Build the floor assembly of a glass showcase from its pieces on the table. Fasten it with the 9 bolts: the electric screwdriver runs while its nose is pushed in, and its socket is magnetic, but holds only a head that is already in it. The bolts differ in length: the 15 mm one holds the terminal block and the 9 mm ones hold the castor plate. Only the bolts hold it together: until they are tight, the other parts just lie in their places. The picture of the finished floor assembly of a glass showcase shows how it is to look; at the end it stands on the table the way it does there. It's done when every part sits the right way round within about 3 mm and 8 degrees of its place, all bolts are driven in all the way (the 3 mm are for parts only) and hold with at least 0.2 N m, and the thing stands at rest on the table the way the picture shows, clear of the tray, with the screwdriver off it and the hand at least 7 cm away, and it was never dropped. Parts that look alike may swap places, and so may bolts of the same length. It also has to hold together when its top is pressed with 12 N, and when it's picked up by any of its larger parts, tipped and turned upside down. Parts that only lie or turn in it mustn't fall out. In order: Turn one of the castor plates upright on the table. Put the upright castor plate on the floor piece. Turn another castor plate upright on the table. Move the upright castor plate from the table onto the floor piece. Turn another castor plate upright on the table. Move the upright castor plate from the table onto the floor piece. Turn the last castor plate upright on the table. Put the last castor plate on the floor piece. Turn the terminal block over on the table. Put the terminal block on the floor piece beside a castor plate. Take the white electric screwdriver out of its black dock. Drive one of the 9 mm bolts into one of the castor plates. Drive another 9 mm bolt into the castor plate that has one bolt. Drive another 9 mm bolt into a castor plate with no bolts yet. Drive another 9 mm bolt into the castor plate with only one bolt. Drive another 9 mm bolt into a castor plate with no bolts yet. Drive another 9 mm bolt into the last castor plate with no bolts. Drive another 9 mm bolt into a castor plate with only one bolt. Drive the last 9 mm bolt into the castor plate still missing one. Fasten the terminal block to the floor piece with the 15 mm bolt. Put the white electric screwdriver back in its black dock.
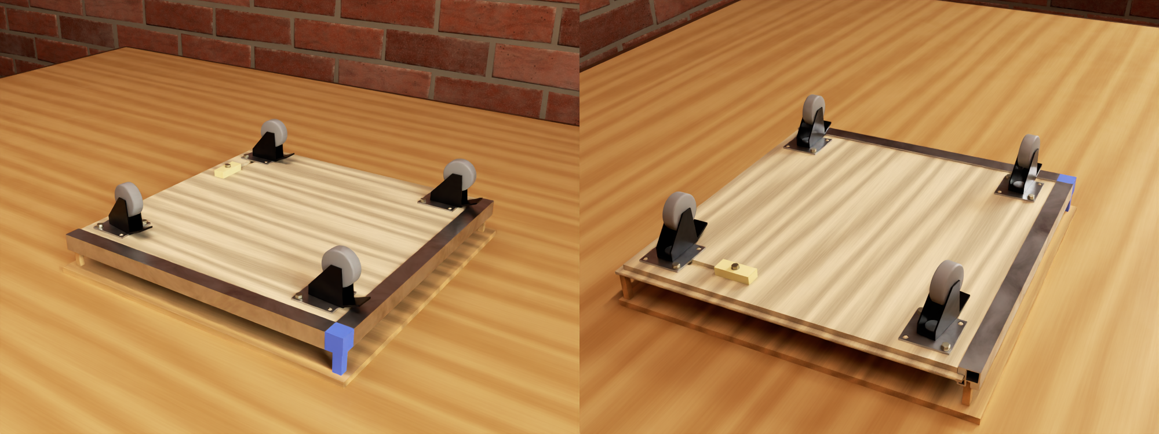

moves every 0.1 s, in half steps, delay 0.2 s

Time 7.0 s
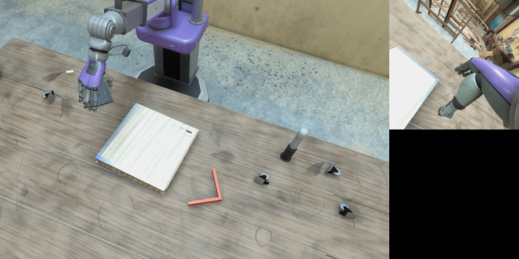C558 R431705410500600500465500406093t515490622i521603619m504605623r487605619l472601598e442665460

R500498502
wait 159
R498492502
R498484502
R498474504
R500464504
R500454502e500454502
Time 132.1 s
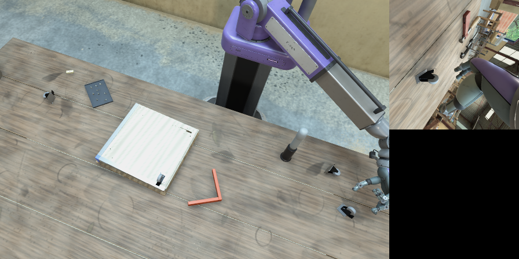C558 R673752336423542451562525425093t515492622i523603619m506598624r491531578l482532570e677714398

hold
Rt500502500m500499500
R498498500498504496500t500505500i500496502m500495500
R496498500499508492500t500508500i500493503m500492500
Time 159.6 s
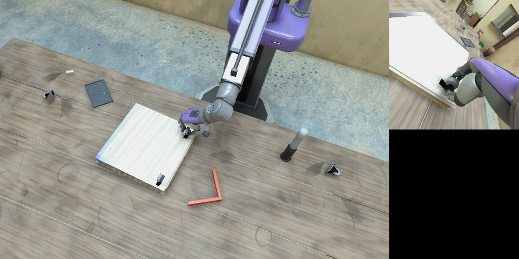C558 R508761412497600500410497543031t515525622i523571623m507570623r492529570l483531561e545704426

Rl499501506
Rr500501502
Rl500501502
Rr500500501
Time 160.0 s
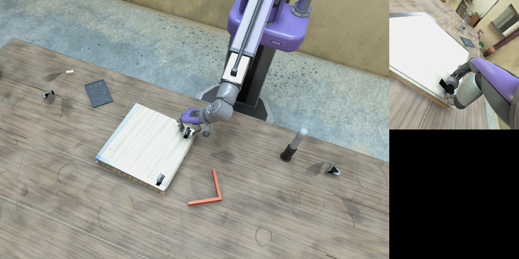C558 R508761412497600500410497543042t515519622i523576623m507576623r492531578l482532570e545704426

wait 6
R498496500
R498492500
R500482502
R502472504
R503462506
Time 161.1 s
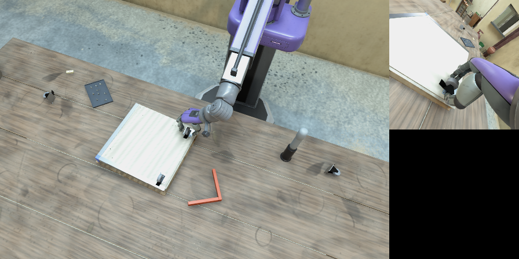C558 R508759411497600500410497543042t515519622i523576623m507576623r492531578l482533570e545702426

R507454507
R513458515
R518466528
R517474532
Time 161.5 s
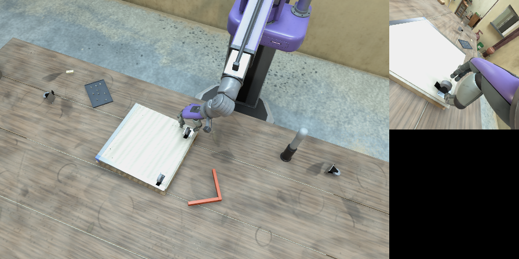C558 R510751412497600500410497543042t515519622i523576623m507576623r492531578l482533570e547695428

R514482527
R509490515
R503496506
hold
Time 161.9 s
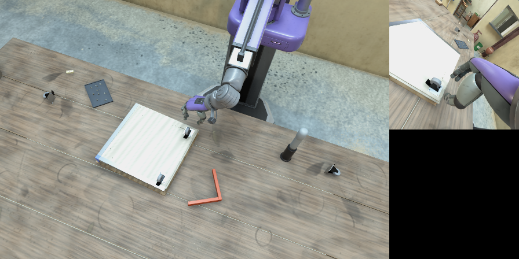C558 R513746418497600499410497543042t515519622i523576623m507576623r492531578l482533570e550692433

hold
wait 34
Rt499495501i499506500m499495498
Rt500486502i497515499m498484493
Rt500479501i494523497m499468477
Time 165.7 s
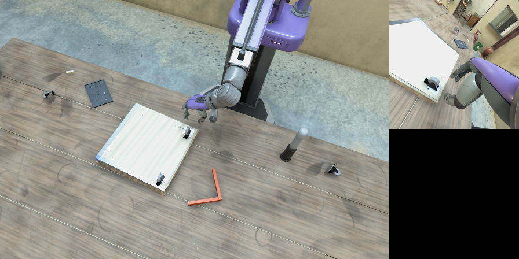C558 R513746418497600500410497543043t515518622i523577623m507575622r492531578l482533570e550692433

Rt501479500i495521496m500468470
Rt500484498i495513496m501479474
Rm501493487
Rm501497494
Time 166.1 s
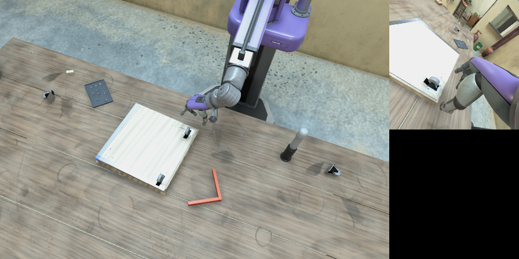C558 R513746418497600500410497543061t515494623i517602619m506539593r492531578l482533570e550692433

Rt500498500
Rm500499498
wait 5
R505498510500498500500t500504500i500497501
R514498525502496500500t500507500i500494502
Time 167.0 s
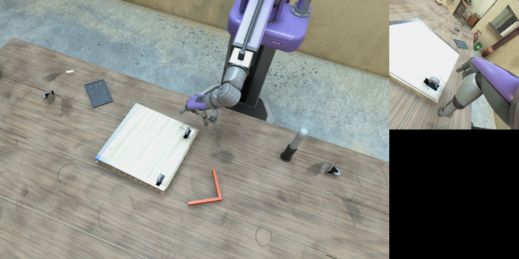C558 R513746418497600500410497543065t515490622i515603618m506536587r492531578l482533570e550692433

R531502537506492499500t500510500i500491503
R547510540512486499500t500510500i500490503
R562520531516480497500t500510500i500490502
R569528514518476498500t500511500i500490502
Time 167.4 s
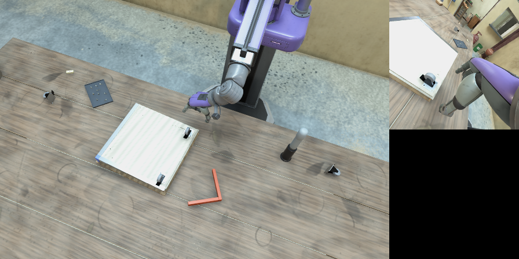C558 R518747424497600503408496539053t515498622i516596621m506536587r492531578l482533570e556693440

R576532498518472498500t500510500i500489501
R583532493518470498500t500508500i499494501
R589532491518468500500t500506500i499496500
R587530489518468500500t500505500i500496500
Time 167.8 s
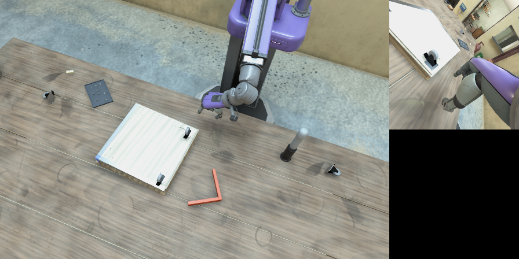C558 R534753426496599515402493520034t515511622i516583623m506536587r492531578l482533570e570698441

R587530489516468499500t500495500i500498500
R587528493516468499500t500502499i500491500m500499498r500500498l501499499
R584522499514468499500t501511498i501483499m500498496r500499496l501499496
R586516505514466499500t501517497i502480498m500498496r500499496l501499496
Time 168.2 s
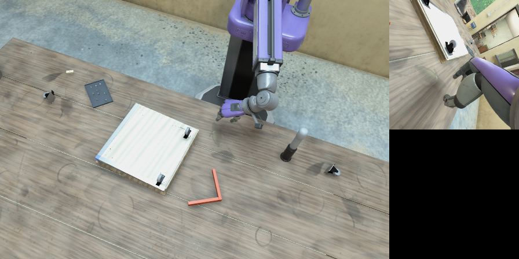C558 R553760425489596526401490495029t515513622i515579623m506536587r492531578l482533570e588705440

R587514511514466501500t500499500i500507500m500501502r500500502l500501502
R587512513514468503500t499493501l500501502
R589512514512468503500l500501502
R591514516512466501500l500500502
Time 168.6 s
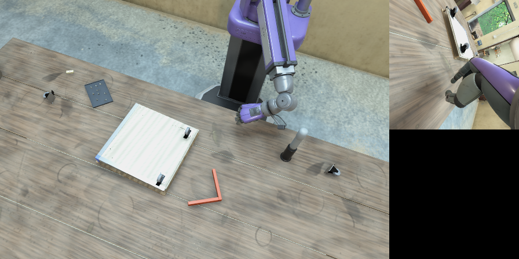C558 R571763426480592533405490469015t516522621i516569623m506535585r492531577l483532568e604709445

R589512520512466503500
R587506521512466503500
R586502523510466503500
R588498524510466505500
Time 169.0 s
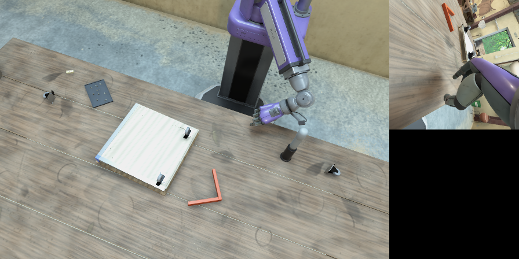C558 R590766430467588534417490446025t515517622i515578623m506536587r492531579l482532570e621712453

R587492521510466505500
R585488517510466505500
R577480513508466505500
R572472508507468507500
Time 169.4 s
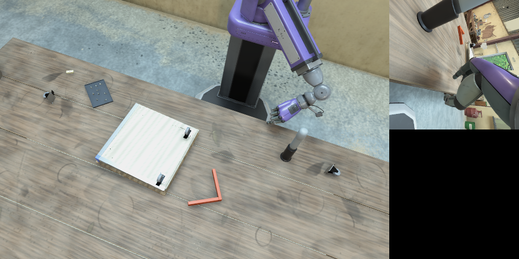C558 R609765434455584530434492425025t515517622i515578623m506536587r492531579l482532571e636712462

R567468494507472507500
R561472471505476506500
R555482448503484506500
R556496430504490504500
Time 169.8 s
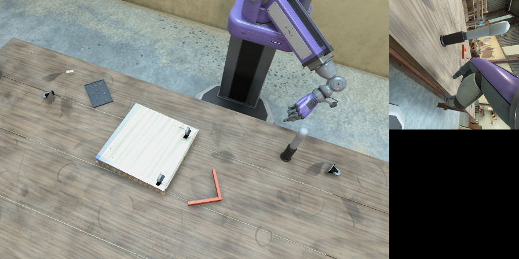C558 R624759434444579523453493412025t515517622i515578623m506536587r492531579l482532571e648709465

R557504419502494504500
R551504416
R545502414500500502500
R537504413
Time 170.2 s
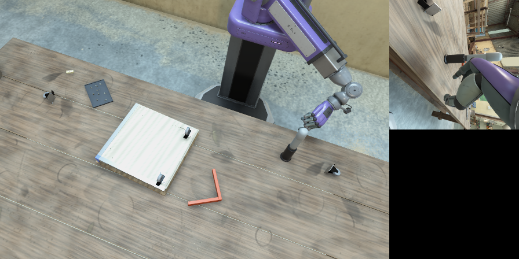C558 R636759419439576521460493409025t515517622i515578623m506536587r492531579l482532571e661711450

R529506422500500502500
R519504443
R511502469
hold
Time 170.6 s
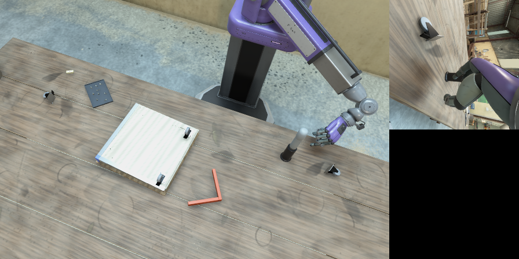C558 R644760401438575522459493409025t515517622i515578623m506536587r492531579l482532571e669713434

hold
hold
hold
hold
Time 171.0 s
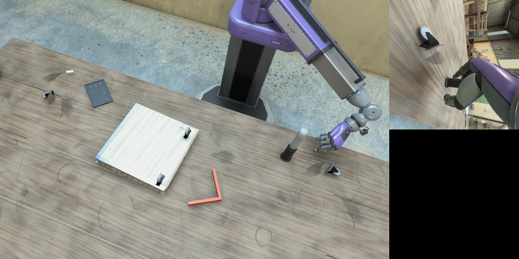C558 R645760399438575522459493409025t515517622i515578623m506536587r492531579l482532571e669714433

B499505500
B498515500
B498526500
B498529500
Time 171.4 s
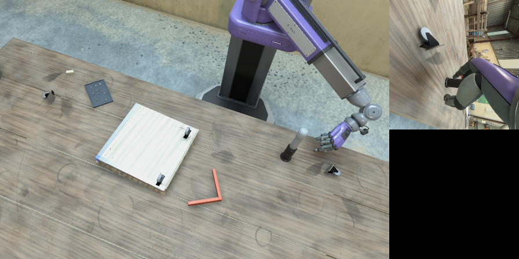C558 R647760398438575521459493409025t515517622i515578623m506536587r492531579l482532571e672714432

B498521500
hold
hold
hold
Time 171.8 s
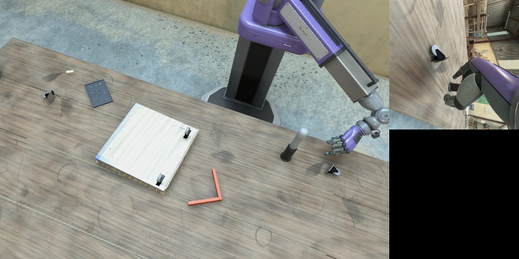C558 R656760396438575522459492409025t515517622i515578623m506536587r492531579l482532571e680714430

hold
hold
hold
hold
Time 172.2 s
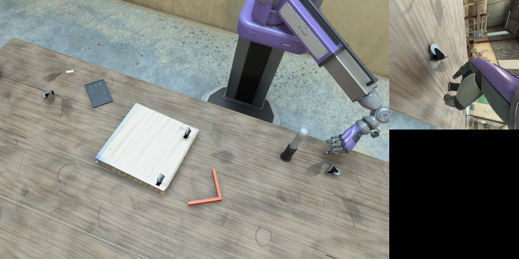C558 R656760396438575522459492409025t515517622i515578623m506536587r492531579l482532571e680714430

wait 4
R500498498
R505492488498500498500
R512486475498502498500
R520484456496504498500
R527488440494504498500
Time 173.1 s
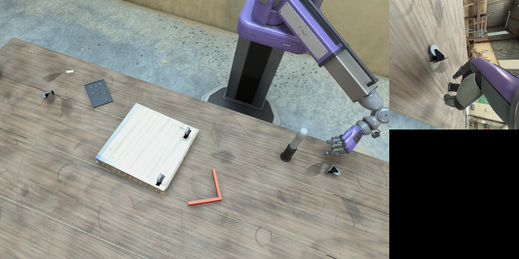C558 R657759394438576521459492409025t515517622i515578623m506536587r492531579l482532571e681712428

R532496430496504498500
R530506434498504498500
R522510450
R515510469
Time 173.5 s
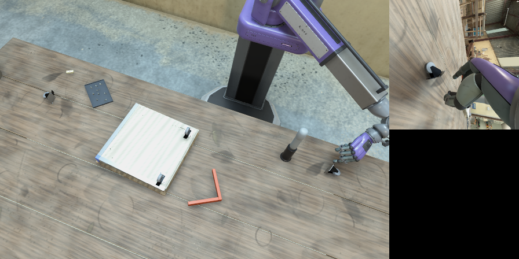C558 R663758381440577522456491411025t515517622i515578623m506536587r492531579l482532571e688712414

R507506487
hold
hold
hold
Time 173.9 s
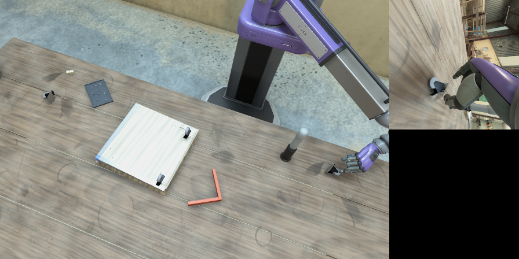C558 R666760375441577522455491411025t515517622i515578623m506536587r492531579l482532571e690714409

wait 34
R504506498
R510514495498500500500
R517526493
R519534492496500502500
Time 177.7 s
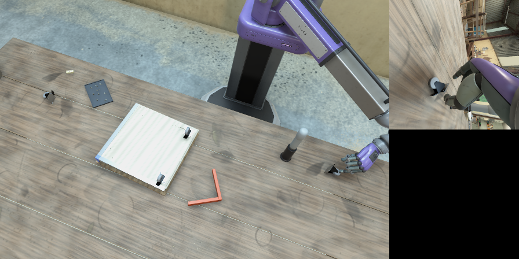C558 R667761374441578521456490411025t515517622i515578623m506536587r492531579l482532571e692716409

R508538495
R492536501
R483528507
R486518505
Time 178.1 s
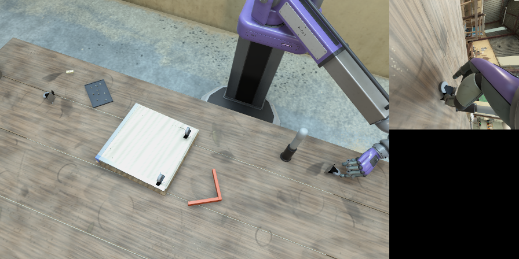C558 R669769373440577520456488411025t515517622i515578623m506536587r492531579l482532571e694723408

R490512503
R494508501
hold
hold
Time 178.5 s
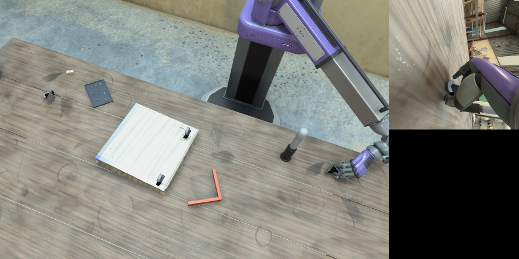C558 R667773374440577520456488411025t515517622i515578623m506536587r492531579l482532571e692726409

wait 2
Rt502500501
Rt501503500i499498500
Rt501506500i500495500
Rt501505500
Rt501504500i500495500
Rt501503500i500494500
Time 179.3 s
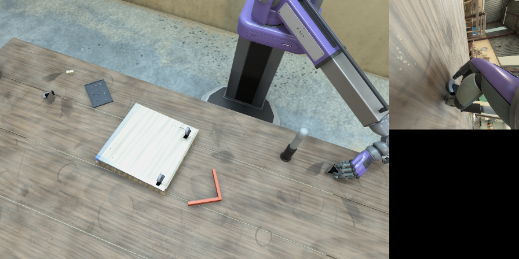C558 R667773374440577520456488411021t514520622i515575623m506536587r492531579l482532571e692726409

Rt501504500i500494500
Rt501504500i500493499
Rt501505500i500499500
Rt501501500i500498500
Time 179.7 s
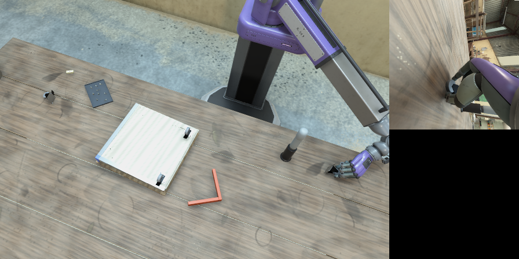C558 R667773374440577520456488411015t514523622i515569623m506536587r492531579l482532571e692726409

Rt501509497i501490498m500499498r500500497l500500499
Rt502517495i502480496m500498496r500499496l501499496
Rt503521493i504477494m500498496r500499496
Rm500498496r500499496l502499496
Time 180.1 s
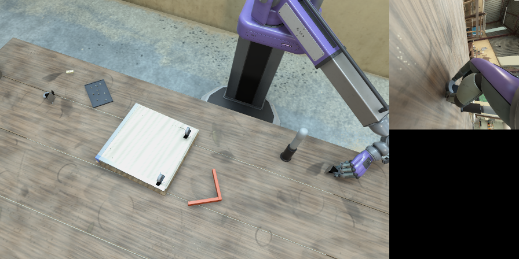C558 R667773374440577520456488411012t514524622i515567623m506535585r492531577l482532569e692726409

Rt503522493i504478494m500498496r500499496l501499496
Rm500499496r500499496l501499496
Rm501499496r500499496l501499496
Rm501499496r500499496l501500496
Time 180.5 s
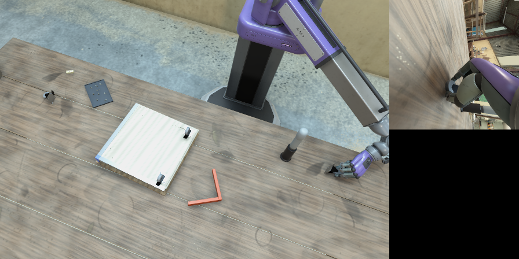C558 R667773374440577520456488411010t515525622i517566623m506533579r492529572l484530563e692726409

Rm500499496r500499496
Rm500499496r500499496l500500498
Rm500499496r500499496l500500498
Rm500500497r500500496
R498494502m500500497l500501499
R498484502m500501498
R498470502m500501498r500501498l500501500
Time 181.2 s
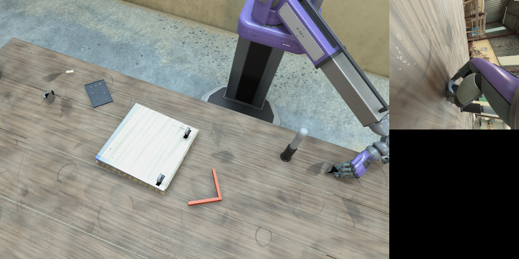C558 R667773374440577520455488411009t515525622i517566623m507532572r492528566l484530557e692726409

R498458500502498500500i501478494r500501498
R498456500506492504500t504522493
R498458500509486509500
R500470502515480513500
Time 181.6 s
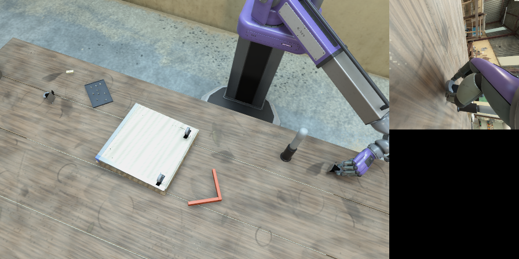C558 R667766374439577520457489410010t515525622i516566623m507532570r492529564l483531557e691719409

R500476504517474515500t502522493
R502480504519472518500
R502482504519474518500
R502486502519476518500
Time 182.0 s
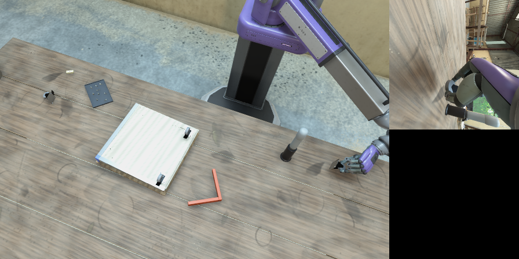C558 R666760374429568517473496404010t516525622i515566623m507533570r492529564l483531557e692716412

R500488502518476520500t501522493
R500488504518474520500
R500488504518474520500
R500490504518476520500
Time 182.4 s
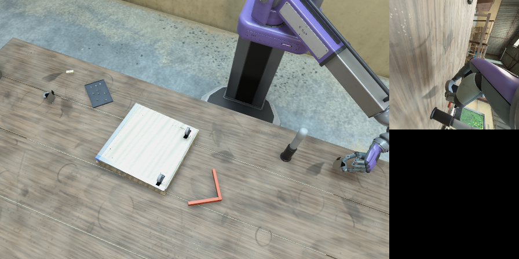C558 R666757374418555512491507401010t516525622i515566623m507533570r492529564l483531557e692716415

R500490504516478521500
R499490506516476521500
R499492506518476522500
R498492506518478522500
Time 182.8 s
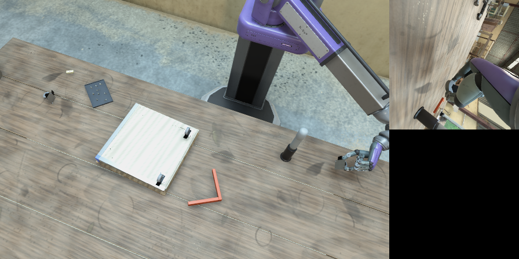C558 R666755374409541502507521402010t515525622i515566623m507533570r492529564l483531557e693717419

R498492504518478524500
R498494504518478524500
R499494506516480523500
R499492506516480523500t501522493
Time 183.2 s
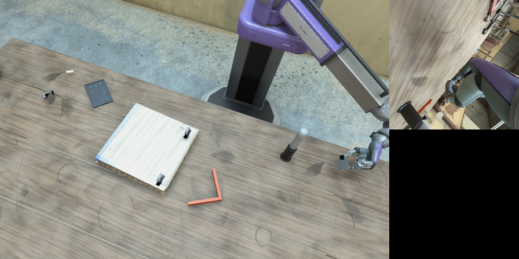C558 R666753375404525491519536409010t515525622i515566623m507533570r492529564l483531557e692719422

R498492504516480525500
R498494504518480526500i504477494
R498496504518480526500
R496498504516480525500
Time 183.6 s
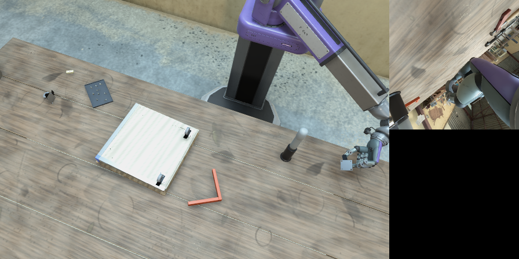C558 R666751375403509478524551417009t514525622i515566623m507533570r492529564l483531557e692720425

R494496503516480525500
R494496503518480526500t503522493i502478494
R496496504516482527500t504522493
R498496504516482527500
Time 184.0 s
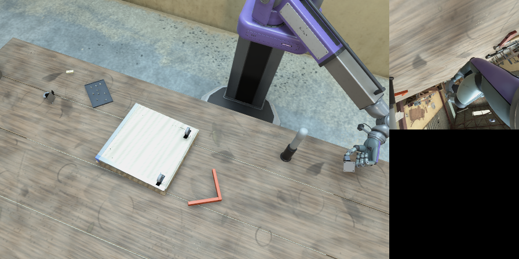C558 R666750375407495464524566429009t513525622i517566623m507533570r492529564l483531557e690723429

R496498506516482527500
R494498505516482527500
R496498506516482527500
R496498504516484527500
